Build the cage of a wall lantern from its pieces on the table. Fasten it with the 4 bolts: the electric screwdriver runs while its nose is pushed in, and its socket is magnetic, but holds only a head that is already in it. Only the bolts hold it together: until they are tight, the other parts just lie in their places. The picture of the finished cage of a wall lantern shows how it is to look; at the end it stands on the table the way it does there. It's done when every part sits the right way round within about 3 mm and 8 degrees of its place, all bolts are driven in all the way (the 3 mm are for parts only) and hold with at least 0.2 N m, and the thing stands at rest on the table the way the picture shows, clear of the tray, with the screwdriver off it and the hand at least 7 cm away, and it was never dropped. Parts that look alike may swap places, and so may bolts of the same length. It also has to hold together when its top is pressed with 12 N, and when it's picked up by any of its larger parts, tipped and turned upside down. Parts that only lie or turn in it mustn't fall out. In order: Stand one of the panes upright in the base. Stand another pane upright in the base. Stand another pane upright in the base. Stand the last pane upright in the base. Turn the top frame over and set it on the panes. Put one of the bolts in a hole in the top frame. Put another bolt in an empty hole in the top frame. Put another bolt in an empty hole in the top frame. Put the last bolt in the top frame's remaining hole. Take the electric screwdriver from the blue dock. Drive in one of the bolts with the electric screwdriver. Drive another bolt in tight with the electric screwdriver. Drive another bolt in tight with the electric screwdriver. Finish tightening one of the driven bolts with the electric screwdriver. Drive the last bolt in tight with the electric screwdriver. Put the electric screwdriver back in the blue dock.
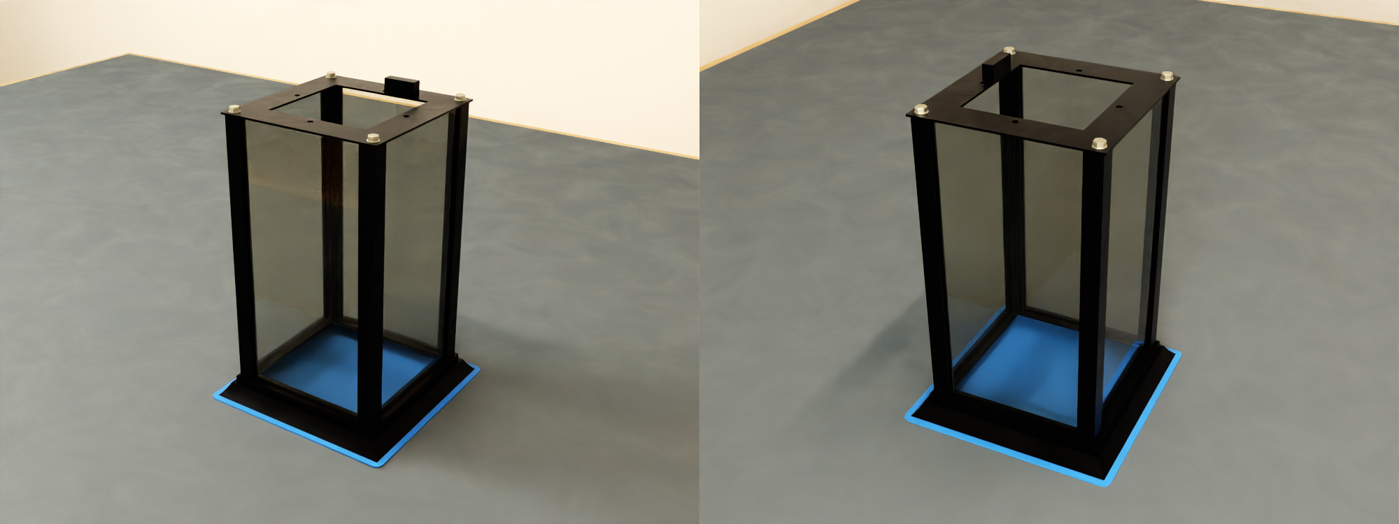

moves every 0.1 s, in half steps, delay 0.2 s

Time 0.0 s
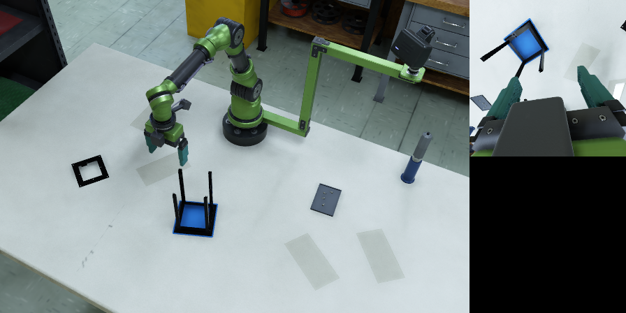C550 R454767477500600500411500546094e497707542

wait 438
R496504512502504496500
R489510530506512492500
R483522550508520488500
R480536566512524486500
R479548572513526484500
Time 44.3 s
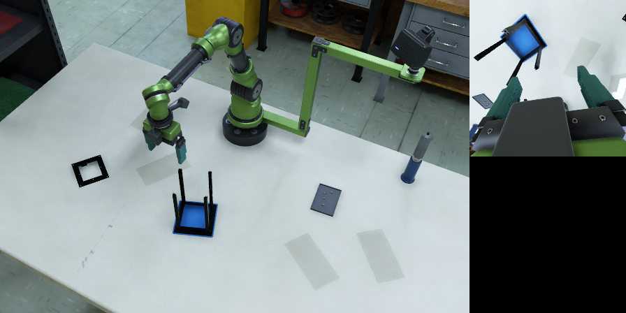C550 R453769481504600503414502551094e496707542

R476556569513526484500
R477566562514522487500
R483574554514520487500
R483578550514520489500
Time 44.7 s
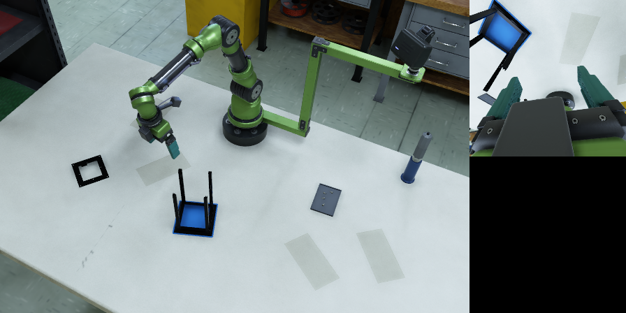C550 R448780497517598510426506567094e493707544

R482580549514518491500
R483582545512516490500
R487580543511516492500
R488582541511516492500
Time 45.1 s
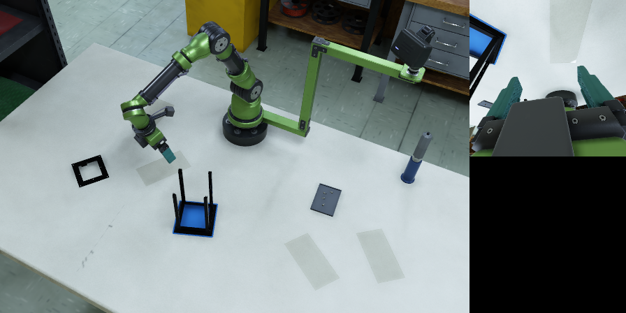C550 R444798508527595516437505578094e487710540

R488586541510514494500
R491578531509510496500
R493566519506506496500
R495554511503504499500
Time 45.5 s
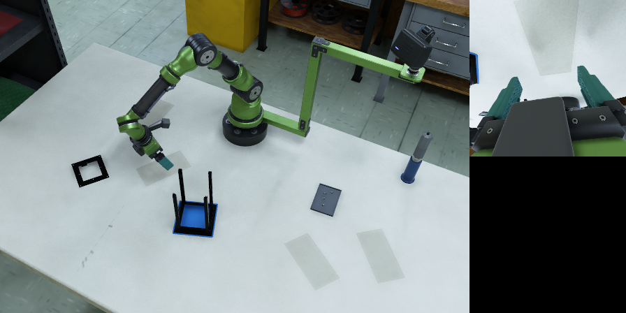C550 R442817517535591520447502585094e477717536

R496540507
R498524504
R500510500
hold
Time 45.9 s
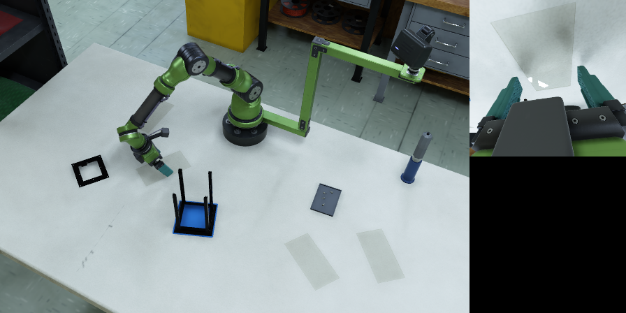C550 R441827519537591521449500586094e471723532

hold
hold
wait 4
R498506499
R497512501
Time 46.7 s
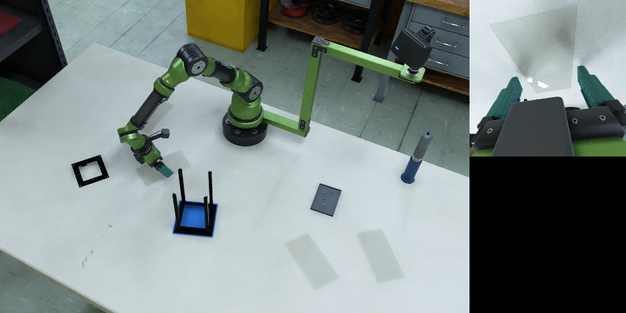C550 R441828519536591521449500586094e471723532

R497514501
R500510500500498500500
R501506498
R503506499
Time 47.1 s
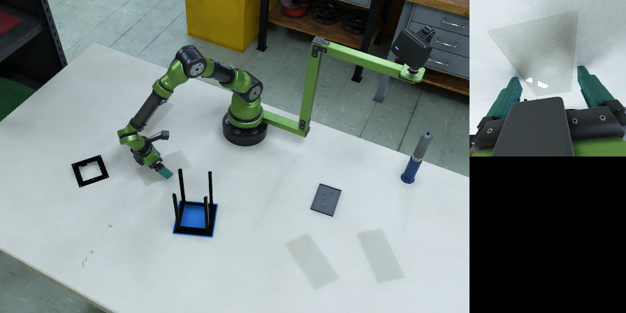C550 R440830519536591521449500586094e470724531

R502506501
hold
R500502500500500500460
R500502500500500500460
R500502500500500500460
hold
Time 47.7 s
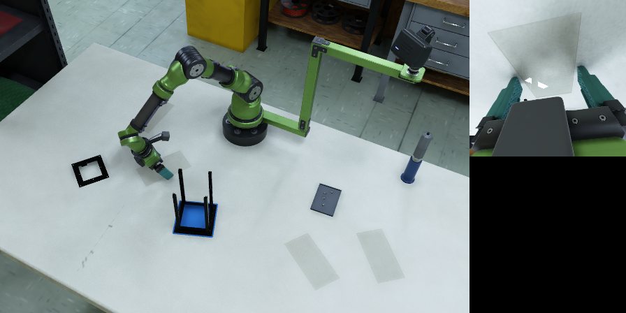C550 R440831519536591522448500585094e470725531

R502504501500500500490
R502504501500500500490
R502502501500500500490
hold
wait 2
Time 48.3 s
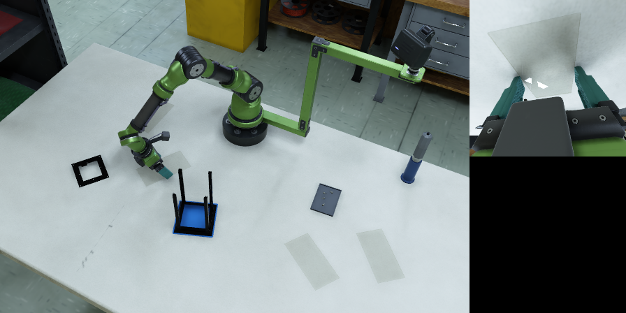C550 R440831519536591522448500585085e470725531

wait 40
R502500501
R503480504
R505456503504502502500
R523438498511508510500
R541432494516510517500
R548430484516510522500
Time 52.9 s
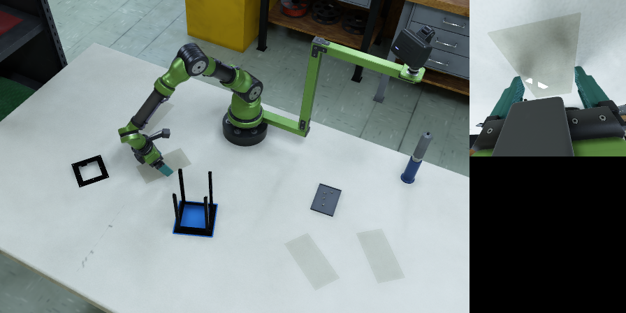C550 R441826519535591522449499586085e472722532

R549428478513510523500
R549428474510510523500
R551428470506510523500
R552432468502508526500
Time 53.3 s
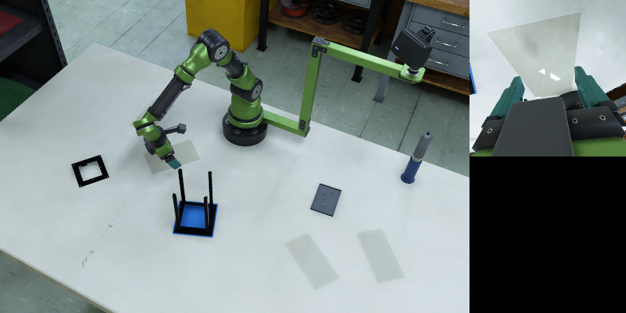C550 R451811516523593530457482588085e488712536

R553436467500508527500
R552440468498508526500
R551442470496506525500
R550448472494506524500
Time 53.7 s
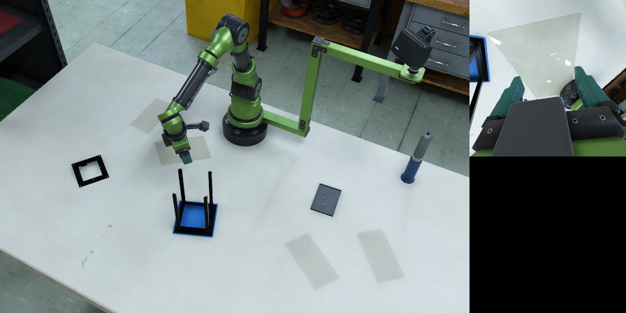C550 R461798510508595532466473590085e502705545

R548454473494508524500
R546460472494508524500
R544464471493506523500
R540470471493506523500
